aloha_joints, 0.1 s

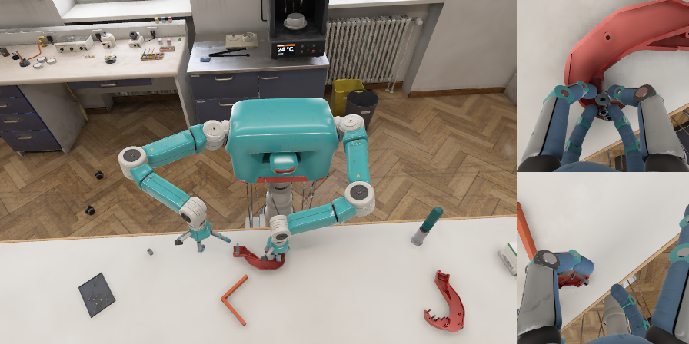R joints 73 78 -73 120 -89 80 60, 394 -315 905, 0 0 -100, -100 4 0, 31, tips 0 -22 111, 96 0 108, 0 22 111, -96 0 108. L joints 87 15 -89 83 -90 71 1, 395 -34 805, -7 -4 -100, 12 -99 3, 22, tips 0 18 123, 18 0 123, 0 -18 123, -18 0 123. Torso joints 410. Base. Camera 962 -74 1930, -67 -2 -74, 1 100 -4
[1.512, 0.269, -1.561, 1.453, -1.566, 1.243, 0.022, 0.18, 0.000, 0.018, 0.123, 0.018, 0.000, 0.123, 0.000, -0.018, 0.123, -0.018, 0.000, 0.123, 1.270, 1.367, -1.279, 2.103, -1.550, 1.392, 1.054, 0.24, 0.000, -0.022, 0.111, 0.096, 0.000, 0.108, 0.000, 0.022, 0.111, -0.096, 0.000, 0.108, 0.410, 0.000, 0.000, 0.000]

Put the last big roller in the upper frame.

[1.560, 0.297, -1.552, 1.488, -1.520, 1.255, 0.030, 0.18, 0.000, 0.018, 0.123, 0.018, 0.000, 0.123, 0.000, -0.017, 0.123, -0.018, 0.000, 0.123, 1.252, 1.458, -1.324, 2.092, -1.544, 1.334, 1.050, 0.24, 0.000, -0.022, 0.111, 0.097, 0.000, 0.108, 0.000, 0.023, 0.111, -0.096, 0.000, 0.108, 0.410, 0.000, 0.000, 0.000]
